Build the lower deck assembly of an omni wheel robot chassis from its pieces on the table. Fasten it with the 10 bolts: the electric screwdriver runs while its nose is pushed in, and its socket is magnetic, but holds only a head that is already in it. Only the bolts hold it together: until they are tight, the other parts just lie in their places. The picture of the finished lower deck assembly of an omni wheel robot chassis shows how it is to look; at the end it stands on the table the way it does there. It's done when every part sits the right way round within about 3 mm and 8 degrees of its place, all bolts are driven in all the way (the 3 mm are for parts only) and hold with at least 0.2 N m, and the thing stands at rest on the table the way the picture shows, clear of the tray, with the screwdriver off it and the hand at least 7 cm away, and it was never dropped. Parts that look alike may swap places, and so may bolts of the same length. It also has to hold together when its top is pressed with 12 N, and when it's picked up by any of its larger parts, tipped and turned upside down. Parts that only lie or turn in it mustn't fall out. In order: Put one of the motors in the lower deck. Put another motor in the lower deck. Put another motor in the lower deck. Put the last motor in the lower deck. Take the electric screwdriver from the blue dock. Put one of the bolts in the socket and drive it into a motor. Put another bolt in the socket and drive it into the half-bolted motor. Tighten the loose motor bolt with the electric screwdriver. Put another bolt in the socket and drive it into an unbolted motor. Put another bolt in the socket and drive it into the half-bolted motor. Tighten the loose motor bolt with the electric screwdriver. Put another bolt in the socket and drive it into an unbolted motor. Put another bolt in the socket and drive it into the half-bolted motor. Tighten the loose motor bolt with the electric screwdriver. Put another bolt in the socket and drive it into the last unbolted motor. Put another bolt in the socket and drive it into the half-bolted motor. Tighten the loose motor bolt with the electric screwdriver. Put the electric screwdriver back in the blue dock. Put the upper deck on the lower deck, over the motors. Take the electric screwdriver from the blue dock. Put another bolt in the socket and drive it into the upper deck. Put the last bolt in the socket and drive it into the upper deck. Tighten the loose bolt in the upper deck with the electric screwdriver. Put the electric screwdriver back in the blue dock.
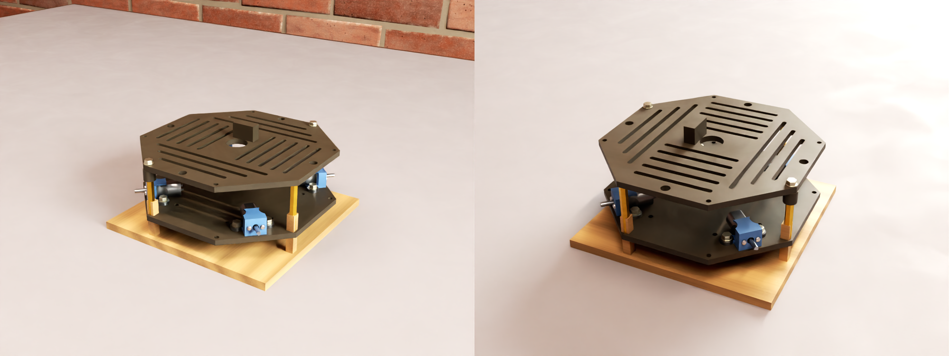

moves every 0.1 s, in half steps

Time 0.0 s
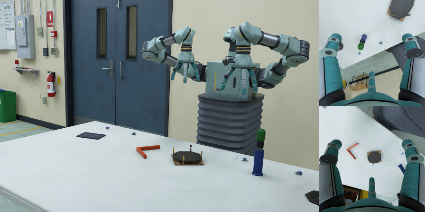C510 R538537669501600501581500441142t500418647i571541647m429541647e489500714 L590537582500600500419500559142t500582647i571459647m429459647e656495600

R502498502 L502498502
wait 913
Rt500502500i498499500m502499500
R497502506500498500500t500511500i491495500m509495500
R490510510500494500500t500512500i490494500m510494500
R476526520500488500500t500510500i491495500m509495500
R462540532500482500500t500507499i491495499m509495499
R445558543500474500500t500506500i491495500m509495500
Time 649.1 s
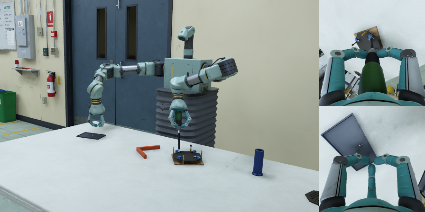C510 R412617710505599515597491522010t500487633i511507633m489506633e417536769 L529597638502589454480545587024t500520631i515489631m481493632e588518639

R462506483478504508500 Lt501485490i480514482
R462506483479504506500 Lt501485490
R472508489483502505500 Lt501485490
R481506492487502504500 Lt501485490
Lt501485490
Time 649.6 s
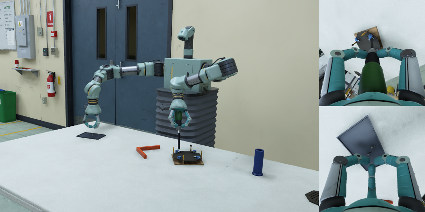C510 R405619707501600502598498520010t500487633i511507633m489506633e416539773 L529597638502589454480545587024t500520631i515489632m481493632e588518639

Lt501485490
Lt501485490
Lt501485490
Lt501485490
Lt501485490
Lt501485490
Lt501485490
Lt501485490
Lt501485490
Lt501485490
Lt501485490
Lt501485490
Lt501485490
Lt501485490
Lt501485490
Lt501485490
R502498500 Lt501485490
R502504500 Lt501485490
R504512501500502500500 Lt501485490
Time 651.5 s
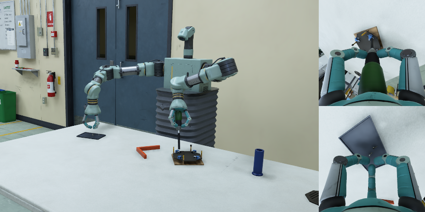C510 R404619706501600500598499520010t500487633i511507633m489506633e416539774 L529597638502589454480545587024t500520631i515489632m481493632e588518639

R504526501 Lt501485490
R504538501500504500500 Lt501485490
R504544501500504500500 Lt501485490
R506544501500504500500 Lt501485490
R504536501500504502500 Lt501485490
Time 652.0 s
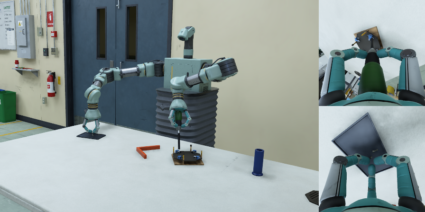C510 R405627706501600500598499518010t500487633i511507633m489506633e417544772 L529597638502589454480545587024t500520631i515489632m481493632e588518639

R504528503 Lt501485490
R504518503 Lt501485490
R504512503 Lt501485490
Lt501485490
Lt501485490
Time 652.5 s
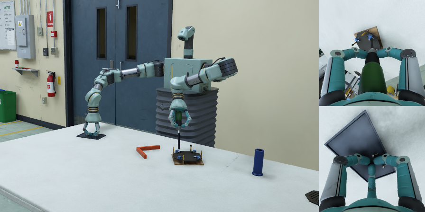C510 R405631706500600500599500516010t500487633i511507633m489506633e417546772 L529597639502589454480545587024t500520631i515489632m481493632e588518639

Lt501485490
Lt501485490
Lt501485490
Lt501485490
Lt501485490
Lt501485489
Lt501485489
Lt501485490
Lt501485490
Lt501485490
Rt500503500i497498500m503499500 L502494502t501485489
Rt500505500i496497500m504498500 L500486502502500498500t501485489
L498476502506502499500t501485489
Rt500505500i496498500m504497500 L491454504513506498500t501485490
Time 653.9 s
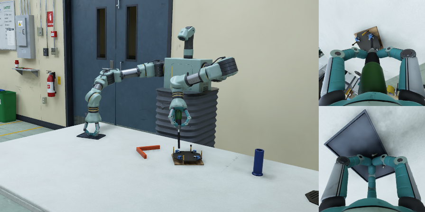C510 R405631706500600500599500516002t500491632i508504632m492505632e417546772 L529595639503590456481544588024t500520631i515489632m481493632e588517640

Rt500505500i496498500m504497500 L486432508521508498500t501485490
Rt500502500i498499500m500499500 L478404510531512497500t501485489
Rt500501498i497499497m503498497 L473384513539516497500t501485489
Rt500502497i496498496m504497496 L467372512543518498500t501485489
L467368514545520500500t501485489
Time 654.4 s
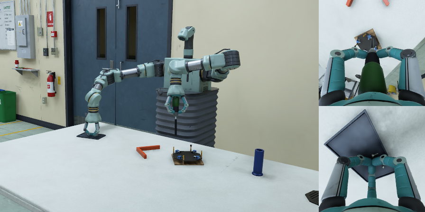C510 R405631706500600500599500517000t500492632i507504632m493504632e417546772 L524576641502597477490523597024t500520631i515489632m481493632e591508641

Rt500504498i495497497m505497497 L467376514542520502500t501485489
L471390513538518503500t501485490
L478414510530514501500t501485490
R500496500 L484438507522510502500t501485490
R502490500 L491462504t501485489
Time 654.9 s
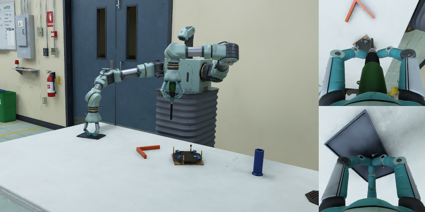C510 R405631706500600500599500517000t500493632i507504633m493504633e417546772 L519559643500600499500501600024t500520631i515489632m481493632e590500644

R502480500 L497480504t501485490
R502464500 Lt501485490
R504450501 Lt501485490
R513442496497496495500 Lt501485490
R525440488493492493500 Lt501485490
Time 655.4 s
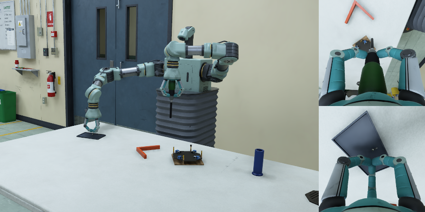C510 R406624706501600500598499517000t500493633i507504633m493504633e416543773 L518557643499600500501500600024t500520631i515489632m481493632e590499644

R547446474488484486500 Lt501485490
R566454459483476481500 Lt501485490
R587464449476470475500 Lt501485490
R600470441472466473500 Lt501485490
R611472439469464470500 Lt501485490
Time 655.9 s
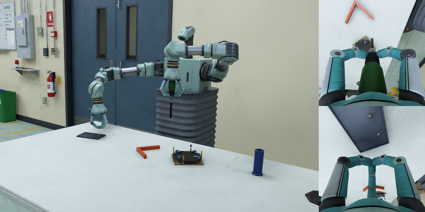C510 R421616696516598488593489535000t500493633i507504633m494504633e416542773 L518557643499600500501500600024t500520631i515489632m481493632e590499644

R617472438465462469500 Lt501485490
R621474439463462471500 Lt501485490
R619476438460464472500 Lt501485490
R619474440460466474500 Lt501485490m519510485
R619474440460466474500 Lt501485490
